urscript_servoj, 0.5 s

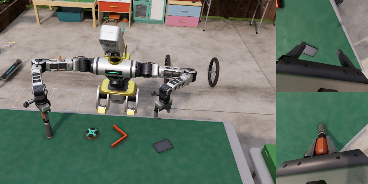R joints 112 64 -107 92 -81 92 -111, 455 -372 172, 0 0 -100, -67 -74 0, 30. L joints 136 88 -127 128 -83 96 -95, 309 351 151, 0 0 -100, -71 71 0, 104. Torso joints 322. Base. Camera 1525 248 1286, -78 -4 -62, -9 99 5
servoj([1.9589, 1.1227, -1.8752, 1.6075, -1.4063, 1.6102, -1.9399]) # right
rq_move(185) # right
servoj([2.3806, 1.5395, -2.2185, 2.2372, -1.4505, 1.6819, -1.6574]) # left
rq_move(13) # left
set_torso([0.322])
set_base([0.000, 0.000, 0.0000])

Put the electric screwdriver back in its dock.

servoj([1.9492, 1.1209, -1.8775, 1.6068, -1.4104, 1.6022, -1.9394]) # right
rq_move(152) # right
servoj([2.3798, 1.5385, -2.2189, 2.2359, -1.4502, 1.6811, -1.6579]) # left
